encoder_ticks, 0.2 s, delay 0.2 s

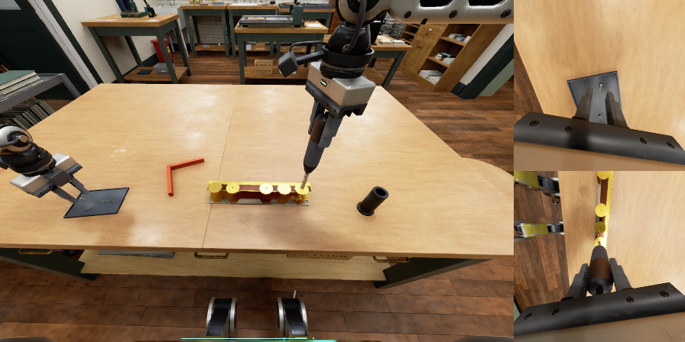R joints 119 36 -105 105 -67 87 -40, 413 -131 253, 0 0 -100, 97 26 0, 37. L joints 101 74 -127 73 -79 66 68, 412 541 35, 0 0 -100, 95 -32 0, 24. Torso joints 357. Base. Head 0 48. Camera 119 0 469, 67 0 -74, 0 -100 0
3404,2461,850,3238,1286,3039,1588,37,3194,2885,609,2882,1149,2798,2822,24,357,0,0,2048,2047,2594

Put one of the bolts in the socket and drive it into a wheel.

3399,2463,843,3244,1280,3027,1589,27,3192,2884,608,2880,1150,2796,2821,24,358,0,0,2048,2048,2594
